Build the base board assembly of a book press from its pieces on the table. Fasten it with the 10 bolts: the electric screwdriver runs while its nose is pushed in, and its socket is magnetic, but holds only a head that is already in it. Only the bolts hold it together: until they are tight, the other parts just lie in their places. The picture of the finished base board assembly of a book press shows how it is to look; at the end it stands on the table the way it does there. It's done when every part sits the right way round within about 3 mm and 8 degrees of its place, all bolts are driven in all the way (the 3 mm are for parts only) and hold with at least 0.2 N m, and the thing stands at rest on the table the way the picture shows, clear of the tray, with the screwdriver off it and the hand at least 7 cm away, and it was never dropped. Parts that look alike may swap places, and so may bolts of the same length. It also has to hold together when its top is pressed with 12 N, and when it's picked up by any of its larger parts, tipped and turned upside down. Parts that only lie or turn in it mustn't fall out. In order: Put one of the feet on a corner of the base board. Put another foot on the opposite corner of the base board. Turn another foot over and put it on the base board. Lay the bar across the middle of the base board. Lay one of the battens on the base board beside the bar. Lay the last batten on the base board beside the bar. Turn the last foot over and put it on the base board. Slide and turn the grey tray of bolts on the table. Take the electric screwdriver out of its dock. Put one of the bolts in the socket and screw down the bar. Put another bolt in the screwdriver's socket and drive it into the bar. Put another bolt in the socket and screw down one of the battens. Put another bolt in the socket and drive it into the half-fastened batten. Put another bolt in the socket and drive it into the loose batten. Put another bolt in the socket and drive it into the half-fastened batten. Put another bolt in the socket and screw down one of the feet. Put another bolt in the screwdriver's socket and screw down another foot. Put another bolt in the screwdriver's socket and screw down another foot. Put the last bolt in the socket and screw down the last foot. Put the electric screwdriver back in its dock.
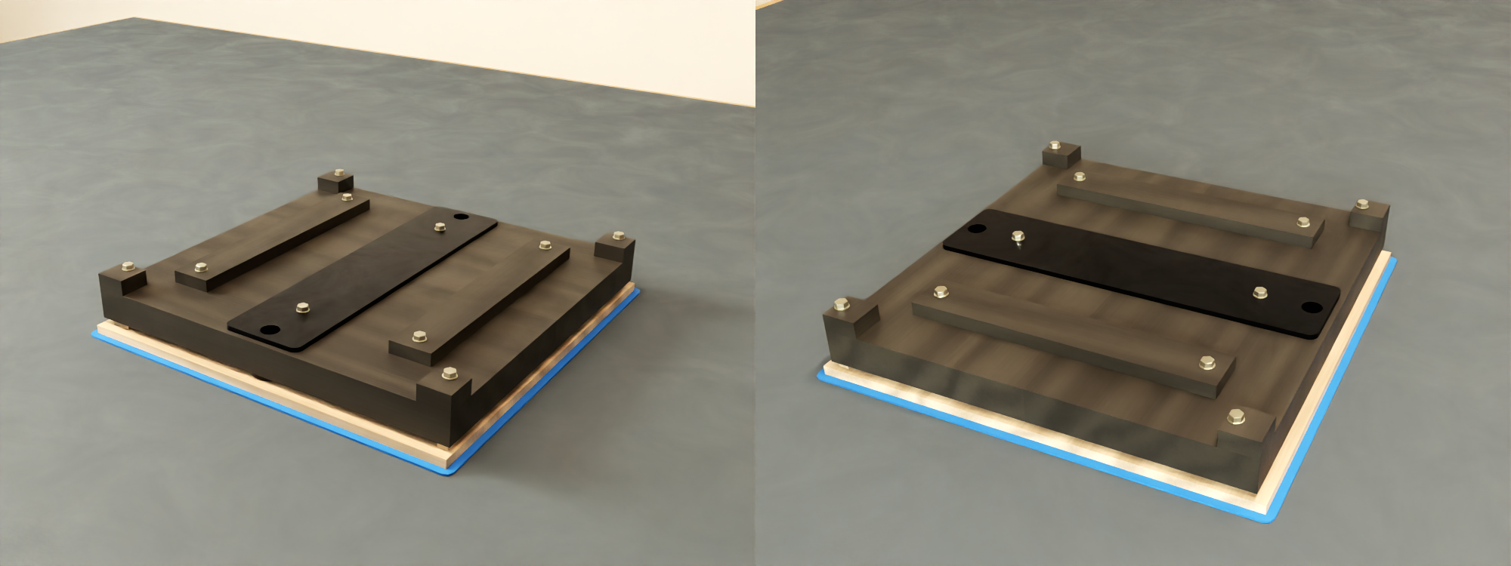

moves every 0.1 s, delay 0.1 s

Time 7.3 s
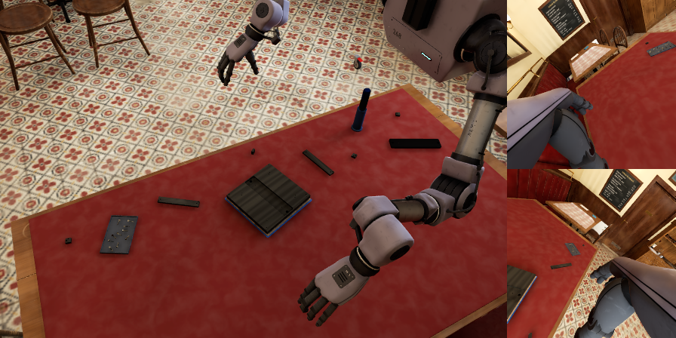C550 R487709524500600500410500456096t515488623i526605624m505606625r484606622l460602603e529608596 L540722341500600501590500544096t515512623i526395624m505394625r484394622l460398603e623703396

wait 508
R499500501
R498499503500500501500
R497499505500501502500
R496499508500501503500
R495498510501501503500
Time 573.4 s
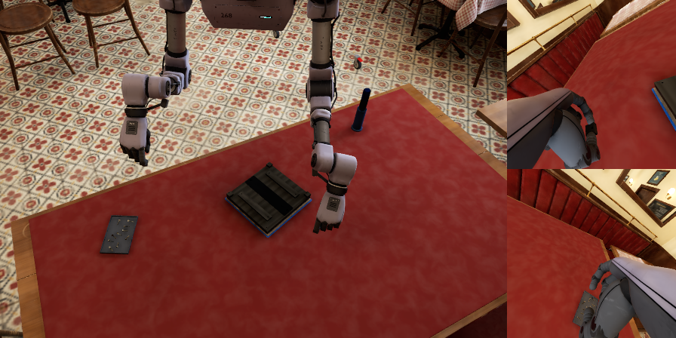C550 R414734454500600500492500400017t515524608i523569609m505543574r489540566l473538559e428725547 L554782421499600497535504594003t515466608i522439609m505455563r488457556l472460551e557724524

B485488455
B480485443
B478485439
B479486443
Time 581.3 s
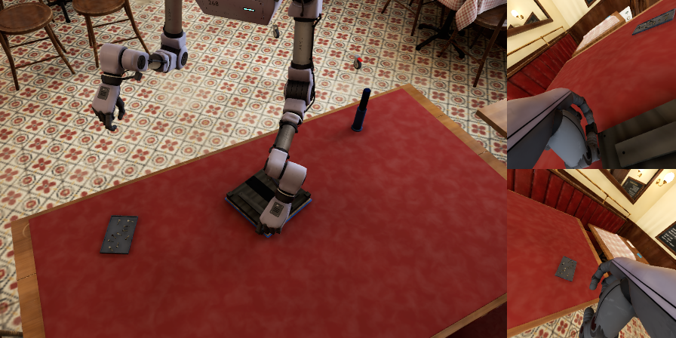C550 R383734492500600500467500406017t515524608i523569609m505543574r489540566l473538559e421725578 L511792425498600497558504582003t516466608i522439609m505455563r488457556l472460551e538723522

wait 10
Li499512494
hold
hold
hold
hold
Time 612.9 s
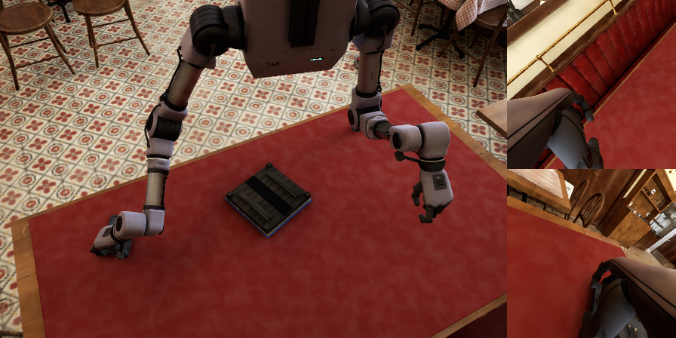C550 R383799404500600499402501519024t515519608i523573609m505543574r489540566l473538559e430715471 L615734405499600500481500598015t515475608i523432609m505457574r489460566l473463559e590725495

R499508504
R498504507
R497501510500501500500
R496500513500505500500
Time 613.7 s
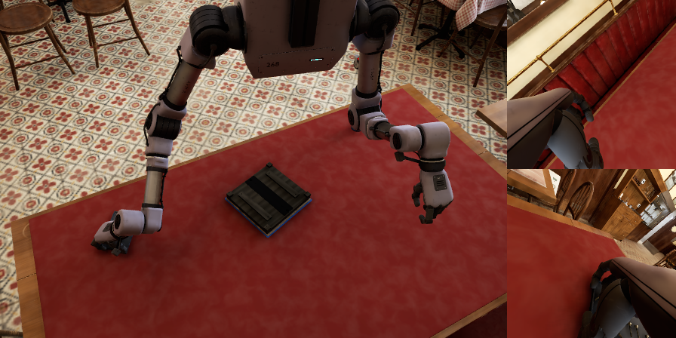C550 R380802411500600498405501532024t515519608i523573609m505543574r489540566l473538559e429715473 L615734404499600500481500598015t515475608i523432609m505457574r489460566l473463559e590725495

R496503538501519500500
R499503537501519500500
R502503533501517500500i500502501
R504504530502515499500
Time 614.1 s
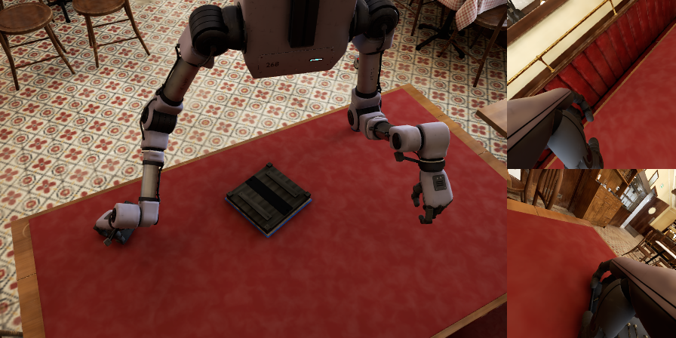C550 R378802422499600497415501552024t515519608i523573609m505543574r489540566l473538559e426713478 L615734404499600500481500598015t515475608i523432609m505457574r489460566l473463559e591725495

R504503525501512499500i500502501
R504504518501508499500
R504504512
hold
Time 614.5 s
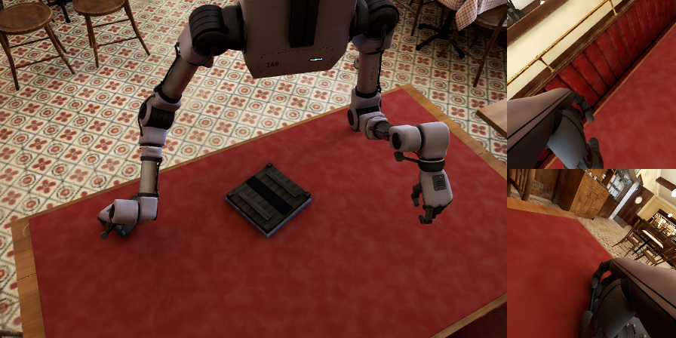C550 R378802429499600498424501565024t516519608i523573609m505543574r489540566l473538559e424712481 L615734404499600500481500598015t515475608i523432609m505457574r489460566l473463559e590725495

Rt499501500i500502501
hold
hold
Ri500502501
hold
hold
hold
hold
hold
hold
hold
hold
hold
hold
Rt498501500
hold
hold
hold
hold
hold
hold
hold
hold
hold
hold
hold
hold
Rt498500500
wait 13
Rt498501500i500501502
hold
hold
hold
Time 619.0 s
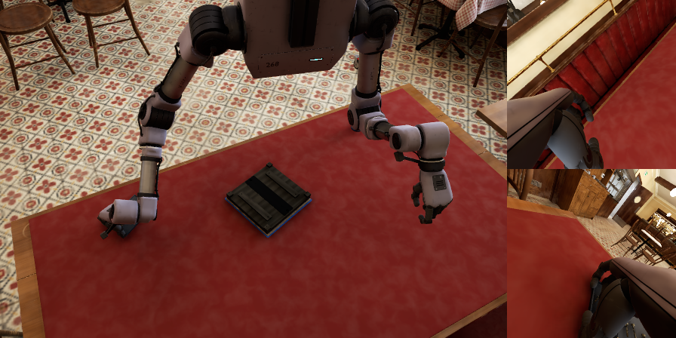C550 R378801429499600498424500565024t516519609i523573610m505543574r489540566l473538559e424712480 L615734404499600500481500598015t515475608i523432609m505457574r489460566l473463559e590725495

Ri500502501
hold
Rt498502499
hold
R503502505i500502500
R503497503
R503491500
R501485498t500499500
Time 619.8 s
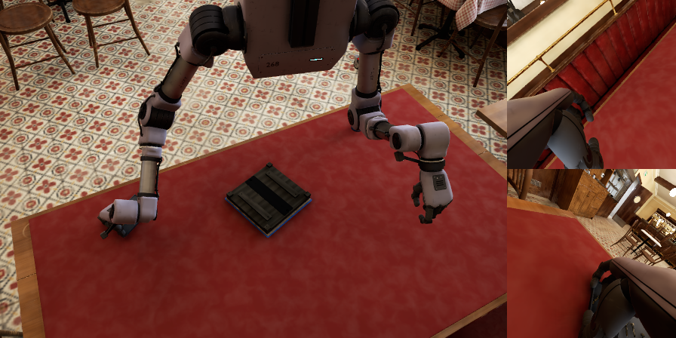C550 R378801430500600499424501566023t514521608i523575610m505543574r489540566l473538559e423712481 L615734404499600500481500598015t515475608i523432609m505457574r489460566l473463559e590725495

R499478496t502499501i500499500
R499469497500499500500
R502467497500493500500t501499500
R506475495501484499500
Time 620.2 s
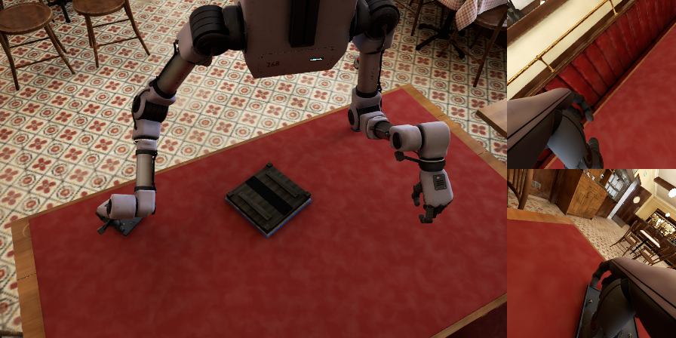C550 R379791429499600498424500565024t515520608i523574610m505543574r489540566l473538559e416707485 L615734405499600500481500598015t515475608i523432609m505457574r489460566l473463559e591725495

R509484493501478499500
R509492491500475500500i500499499
R509497491500474500500
R510499491500474500500
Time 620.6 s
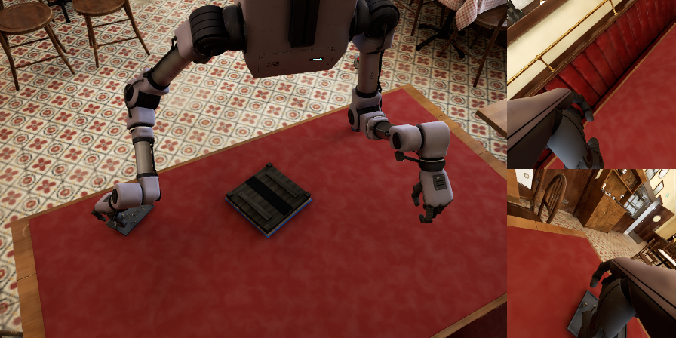C550 R382783426500600499408500540024t515519608i523574610m505543574r489540566l473538559e412702491 L615734405499600500481500598015t515475608i523432609m505457574r489460566l473463559e591725495

R510499490499474500500
R509499491499474500500
R509499491500475500500
R509499491500475499500
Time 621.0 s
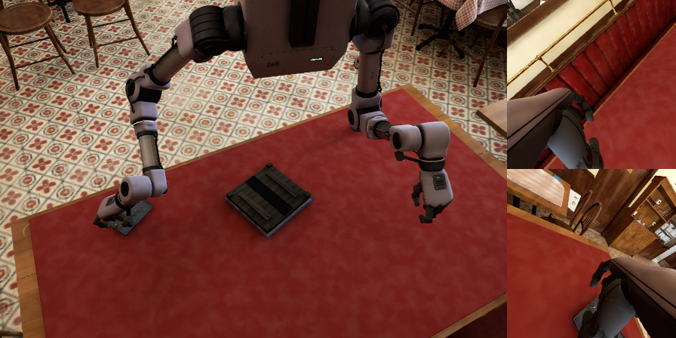C550 R386783422500600499400500502024t515519608i523573609m505543574r489540566l473538559e412701497 L615734405499600500481500598015t515475608i523432609m505457574r489460566l473463559e590725495

R509499491499475499500
R509498491499475500500
R509498491499474500500
R509499491500475500500
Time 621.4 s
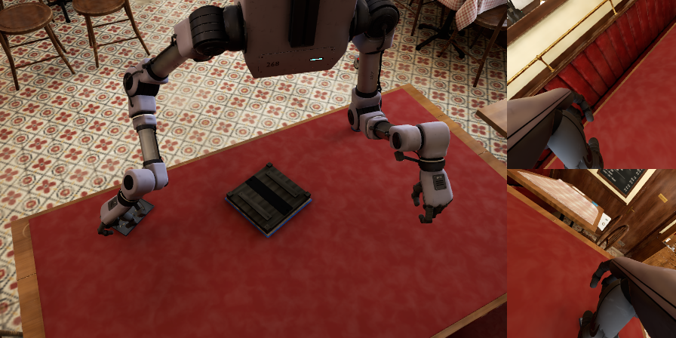C550 R390782418500600500407500464024t515519608i523573609m505543574r489540566l473538559e410697501 L615734405499600500481500598015t515475608i523432609m505457574r489460566l473463559e590725495

R508499491500476500500
R508499492499478499500
R506499494499482499500
R504499496500488500500
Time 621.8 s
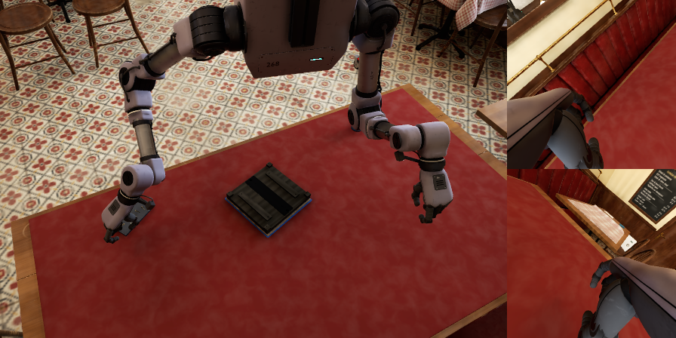C550 R394782414500600500425500433024t515519608i523573609m505543574r489540566l473538559e407693502 L615734405499600500481500598015t515475608i523432609m505457574r489460566l473463559e590725495

R503500497500493500500
hold
hold
hold
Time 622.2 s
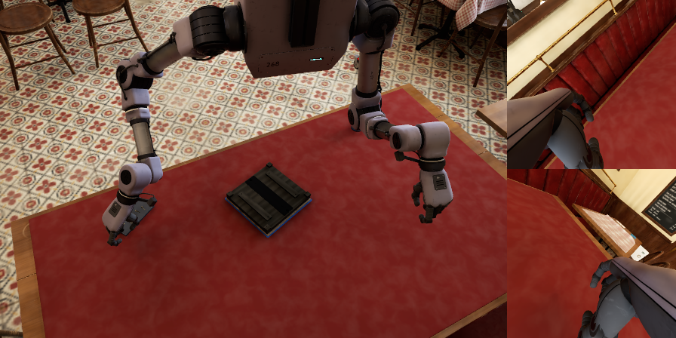C550 R395781413500600500434500425024t515519608i523573609m505543574r489540566l473538559e406692502 L615734405499600500481500598015t515475608i523432609m505457574r489460566l473463559e590725495

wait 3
B494498500
B483495500
B469492500
R498500504 B457489500
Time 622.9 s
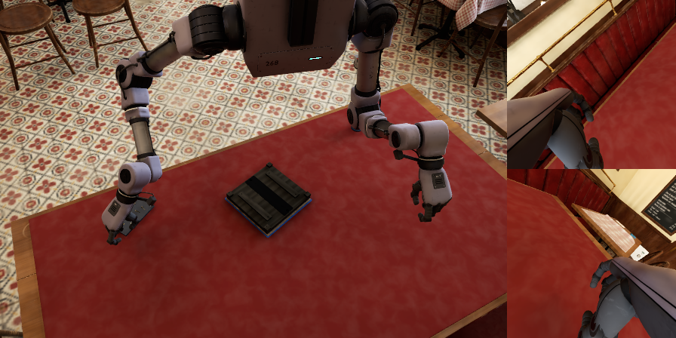C550 R394781414500600499434500425024t515519608i523573609m505543574r489540566l473538559e404692505 L614734407499600500481500598015t515475608i523432609m505457574r489460566l473463559e589725498

B447486501
B443484501
B444484501
B447485500
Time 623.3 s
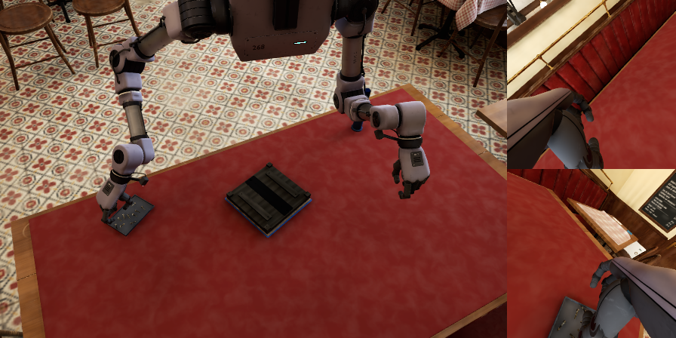C550 R384781435500600500434500425024t515519608i523573609m505543574r489540566l473538559e395692525 L604734428499600501481499598015t515475608i523432609m505457574r489460566l473463559e579725518

B455488500
B465491500
B478494501
hold
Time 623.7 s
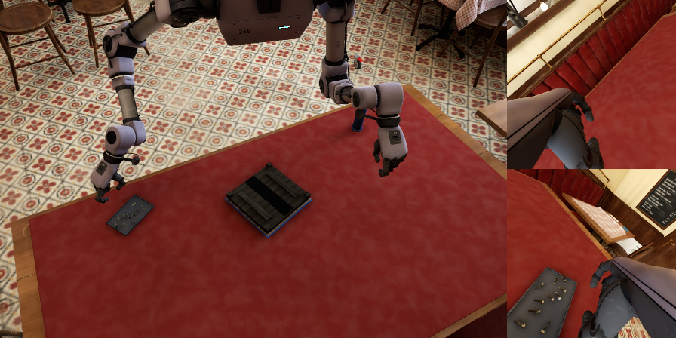C550 R375781454500600500434500425024t515519608i523573609m505543574r489540566l473538559e385692543 L595735447499600500481499598015t515475608i523432609m505457574r489460566l473463559e570725537

hold
hold
hold
hold
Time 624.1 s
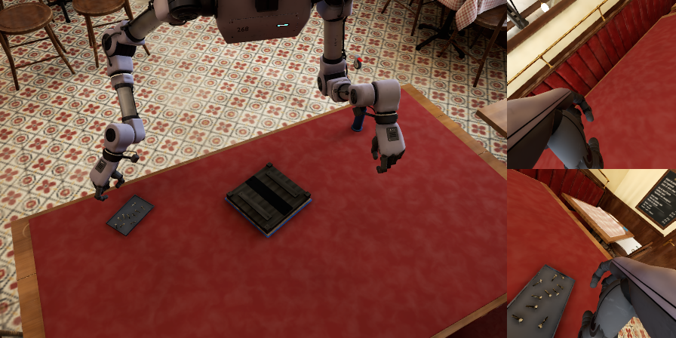C550 R375781455501600499434500424024t515519608i523573609m505543574r489540566l473538559e384692545 L594734448499600500481500598015t515475608i523432609m505457574r489460566l473463559e569725539

hold
hold
hold
hold
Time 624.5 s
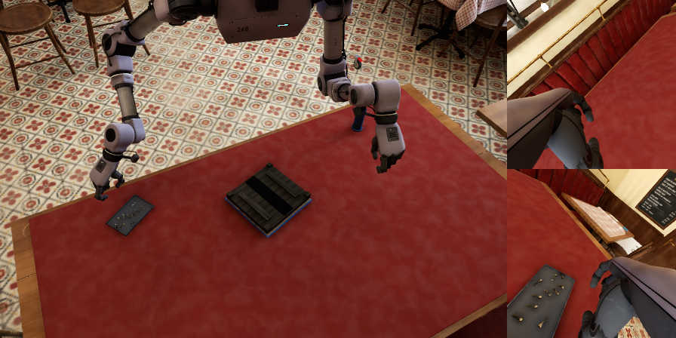C550 R374781455500600500434500425024t515519608i523573609m505543574r489540566l473538559e384692545 L594734448499600500481500598015t515475608i523432609m505457574r489460566l473463559e569725539

hold
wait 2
R500502500
R501508500
R501515501
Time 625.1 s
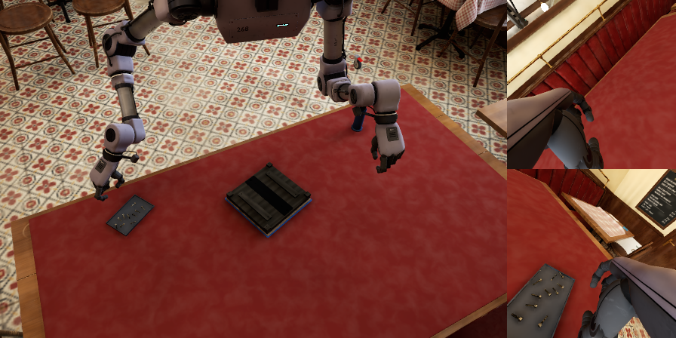C550 R374782455500600500434500425024t515519608i523573609m505543574r489540566l473538559e385692545 L594734448499600500481500598015t515475608i523432609m505457574r489460566l473463559e569725539

R500521501
R500524502
R500520501
R500513501
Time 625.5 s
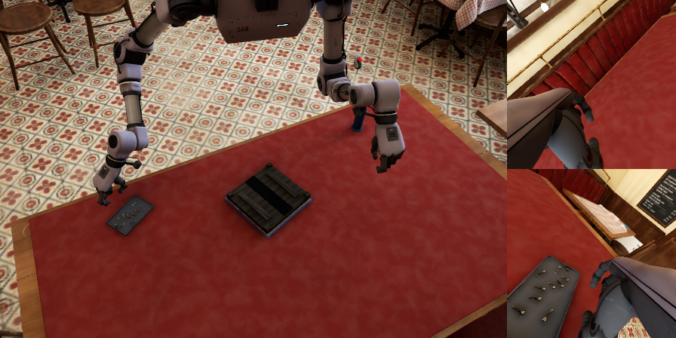C550 R374791456501600500434500425024t515519608i523573609m505543574r489540566l473538559e392700545 L594734448499600500481500598015t515475608i523432609m505457574r489460566l473463559e569725539

R500506500
R500502501
R500500500
hold
hold
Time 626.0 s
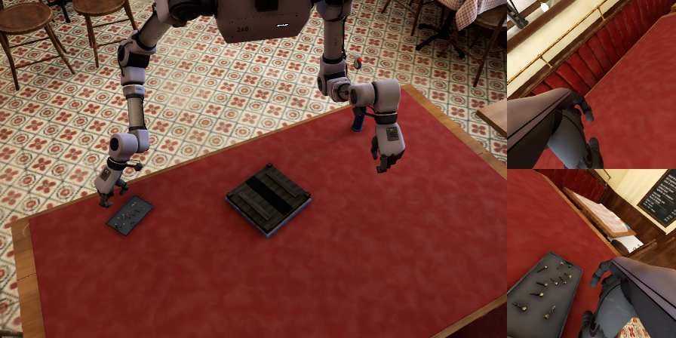C550 R374794456500600500434500425024t515519608i523573609m505543574r489540566l473538559e395703545 L594734448499600500481500598015t515475608i523432609m505457574r489460566l473463559e569725539

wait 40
R500506500
R500513500
R501516500
R501515500
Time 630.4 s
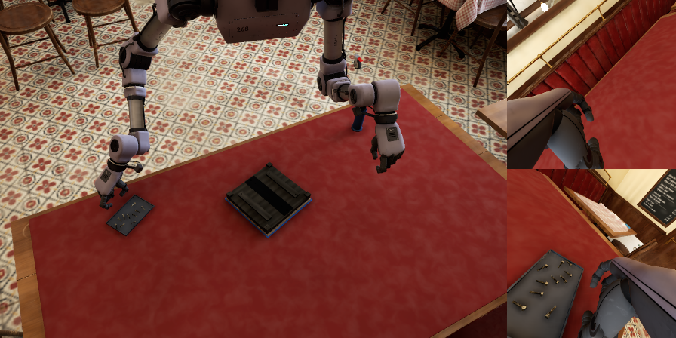C550 R374796456500600500434500424024t515519608i523573609m505543574r489540566l473538559e397705544 L594734448499600500481500598015t515475608i523432609m505457574r489460566l473463559e569725539

R501512499
R502509498
R503505496
R505502494
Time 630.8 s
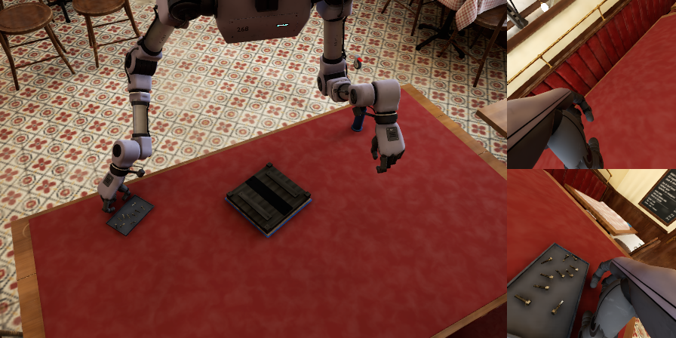C550 R375802456500600499434500425024t515519608i523573609m505543574r489540566l473538559e401708542 L594734448499600500481500598015t515475608i523432609m505457574r489460566l473463559e569725539

R508500491500497500500
R511499488500493500500
R514499486500489500500
R520499481499487499500i500500501
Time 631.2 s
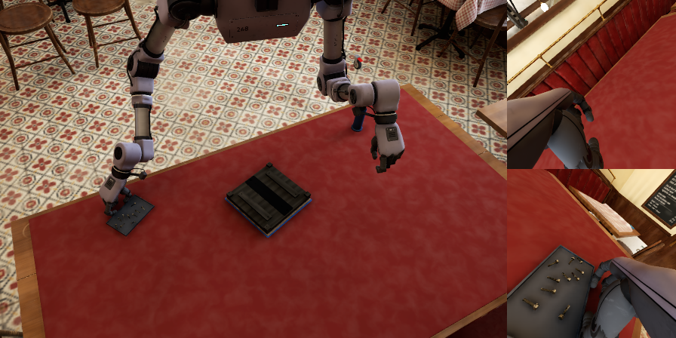C550 R377802453500600500438500422024t514519608i523573609m505543574r489540566l473538559e403710540 L594735448499600500481499598015t515475608i523432609m505457574r489460566l473463559e569725539

R527499480499491499500t501500501
R532500483
R533501486
R531501487499499499500t503499501
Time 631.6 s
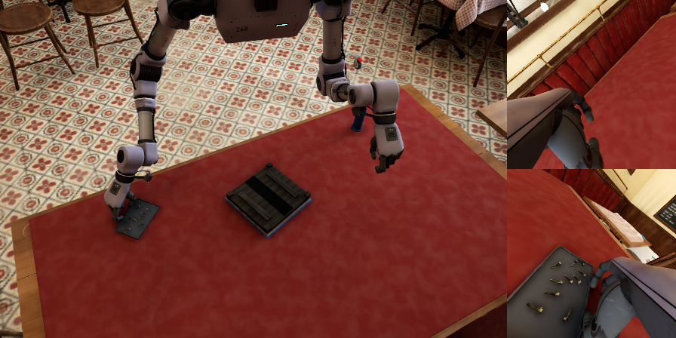C550 R384802447500600501447500415024t513520608i523574610m505543574r489540566l473538559e406713538 L593735448499600500481499598015t515475608i523432609m505457574r489460566l473463559e569725539

R528502489t505499501i500499499
R525502490t506498501
R520502492
Rt506498501
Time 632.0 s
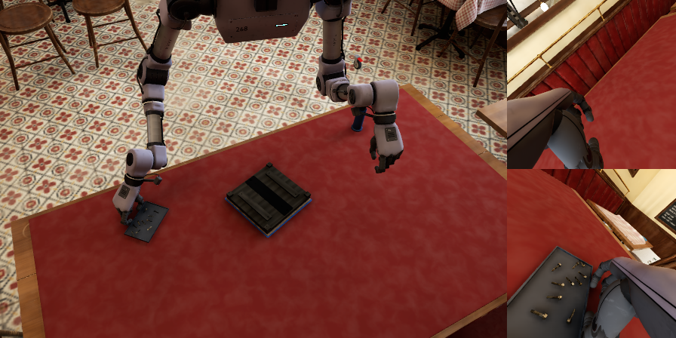C550 R392802444499600501448500415023t513520608i523573609m505543574r489540566l473538559e412716537 L593735448499600500481499598015t515475608i523432609m505457574r489460566l473463559e569725539

hold
Rt506499501
Rt506499501
R507502498t507499502
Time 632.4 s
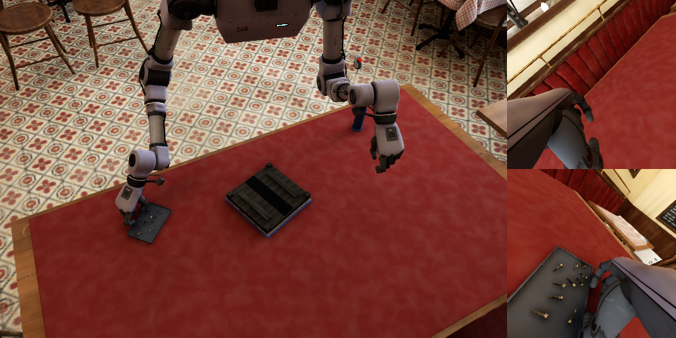C550 R394802443500600500448500414024t514519608i523573609m505543574r489540566l473538559e413717536 L593735448499600500481499598015t515475608i523432609m505457574r489460566l473463559e569725539

Rt507499501
hold
Ri500500501
Rt507498501
hold
